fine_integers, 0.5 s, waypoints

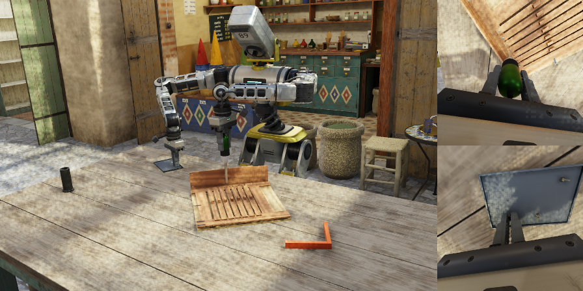R 382 -271 15, 0 0 -100, -32 -95 0, 6. L 494 101 189, 1 0 -100, 100 0 1, 36. Base. Camera 1705 1019 677, -75 -59 -30, -60 80 -6
38158,-27066,1510,30985,-5154,13,585,49405,10065,18856,22155,22176,91,3557,0,0,0

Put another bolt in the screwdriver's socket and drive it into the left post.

38734,-27349,1532,30999,-5155,35,3,49397,10056,18968,22152,22182,94,2565,0,3,3
